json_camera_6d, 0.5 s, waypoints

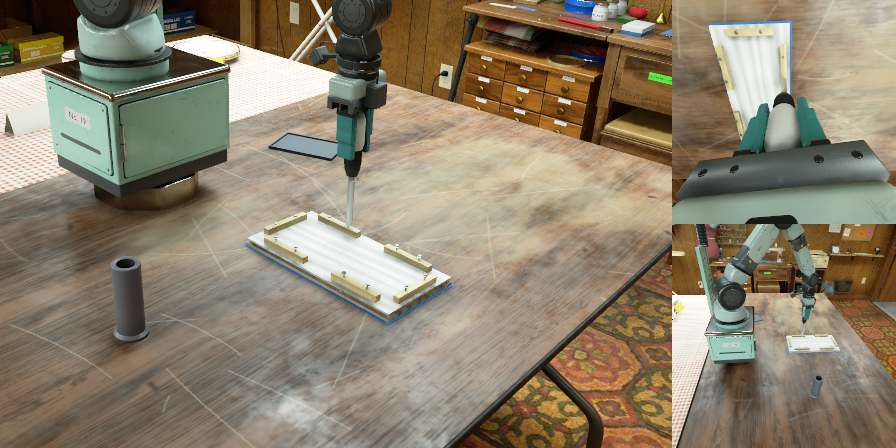R 29 -125 1295, -5 89 46, 56 -36 75, 35. Camera 655, 5 -89 -46
{"arm": {"position": [0.029, -0.125, 1.295], "rotation": [-0.826, -0.293, 0.481, 0.562, -0.357, 0.746], "gripper": 0.035}}

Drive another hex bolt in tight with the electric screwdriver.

{"arm": {"position": [0.026, -0.122, 1.297], "rotation": [-0.825, -0.298, 0.480, 0.563, -0.355, 0.746], "gripper": 0.025}}
